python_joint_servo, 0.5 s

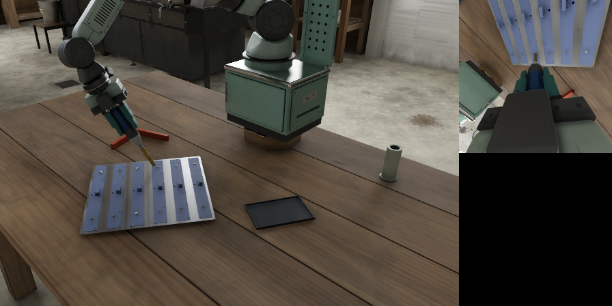R joints 34 57 27 85 -13 66 -60, 457 -137 145, -34 27 -90, 73 -53 -43, 31. Camera 975 748 609, -63 -61 -48, -70 72 0
arm.servo_j([0.598, 1.000, 0.471, 1.482, -0.231, 1.157, -1.049])
arm.gripper.move(0.031)

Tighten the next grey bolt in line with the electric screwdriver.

arm.servo_j([0.440, 0.961, 0.393, 1.446, -0.326, 1.151, -0.903])
arm.gripper.move(0.000)
